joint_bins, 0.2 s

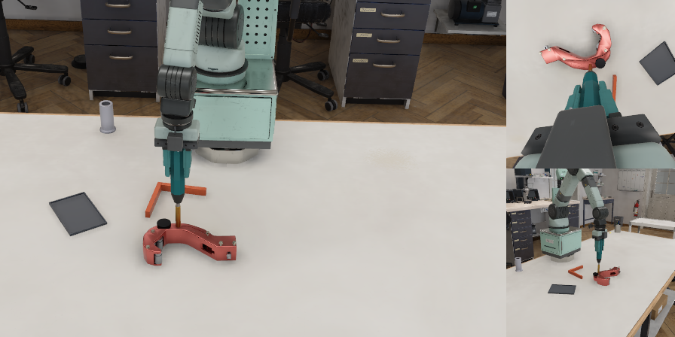R joints 13 31 1 117 -1 31 -7, 418 -119 197, 1 0 -100, -8 -100 0, 32. Camera 1730 -39 1091, -83 6 -56, 4 100 5

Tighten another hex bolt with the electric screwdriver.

128 128 128 128 128 128 128 0
